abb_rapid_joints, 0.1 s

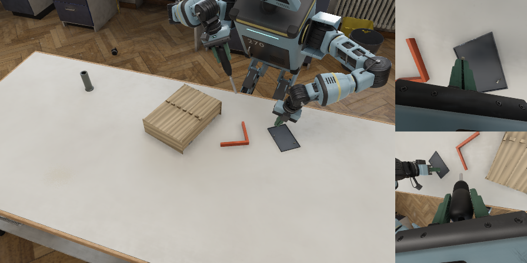R joints 136 21 -69 84 110 -93 46, 515 -18 347, 0 42 -91, 41 -83 -38, 36. L joints 134 60 -113 113 102 -65 61, 470 256 68, -1 -27 -96, -23 94 -26, 2. Torso joints 337. Base. Camera 1453 501 1107, -54 -38 -75, -56 83 -2
T_ROB_R: MoveAbsJ [135.6,21.4,-69.3,84.4,110.2,-93.0,45.9], vmax, fine, tool0;
T_ROB_R: g_MoveTo 35.8;
T_ROB_L: MoveAbsJ [134.4,60.5,-112.6,113.4,102.3,-65.2,61.3], vmax, fine, tool0;
T_ROB_L: g_MoveTo 1.7;
Set_torso [336.5];
Set_base [0.0,0.0,0.0];

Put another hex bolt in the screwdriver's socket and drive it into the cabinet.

T_ROB_R: MoveAbsJ [134.4,21.8,-69.6,85.2,109.9,-92.3,45.8], vmax, fine, tool0;
T_ROB_R: g_MoveTo 0.0;
T_ROB_L: MoveAbsJ [131.2,59.4,-110.6,111.5,107.0,-59.9,72.0], vmax, fine, tool0;
T_ROB_L: g_MoveTo 0.0;
Set_torso [345.0];
Set_base [-0.1,0.1,0.0];
